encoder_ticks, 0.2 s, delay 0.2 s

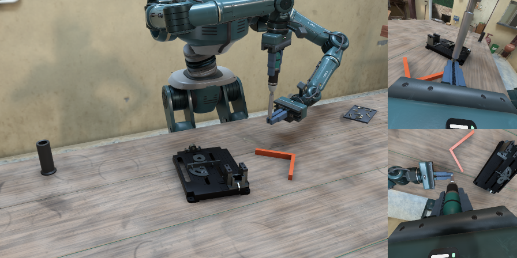R joints 99 9 -85 92 -81 96 53, 412 34 285, 0 0 -100, 50 -87 0, 30. L joints 48 53 -89 104 4 21 -133, 411 44 107, 26 -95 -17, -96 -27 0, 4. Torso joints 395. Base. Camera 1364 -634 655, -82 34 -45, 38 92 0
3169,2154,1081,3090,1122,3138,2652,30,2593,2648,1037,3232,2097,2284,530,4,395,0,0,2048

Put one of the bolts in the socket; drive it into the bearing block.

3156,2156,1070,3098,1110,3125,2656,0,2593,2648,1037,3233,2097,2284,529,0,395,0,0,2048
